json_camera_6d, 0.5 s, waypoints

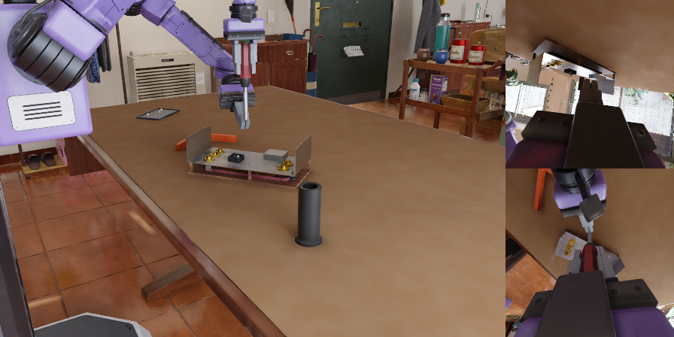R -20 -254 1150, 2 94 35, 96 -11 26, 28. L -23 -124 1216, 24 81 -53, 96 -11 26, 2. Base. Camera 1155, -2 -94 -35
{"right": {"position": [-0.020, -0.254, 1.150], "rotation": [-0.279, -0.331, 0.901, 0.960, -0.111, 0.256], "gripper": 0.028}, "left": {"position": [-0.023, -0.124, 1.216], "rotation": [-0.148, 0.571, 0.807, 0.960, -0.112, 0.255], "gripper": 0.002}, "base": [0.000, 0.000, 0.000]}

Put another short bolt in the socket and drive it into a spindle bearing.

{"right": {"position": [-0.021, -0.254, 1.150], "rotation": [-0.280, -0.325, 0.903, 0.960, -0.111, 0.258], "gripper": 0.000}, "left": {"position": [-0.024, -0.123, 1.216], "rotation": [-0.147, 0.570, 0.808, 0.960, -0.113, 0.255], "gripper": 0.017}, "base": [0.000, 0.000, 0.000]}
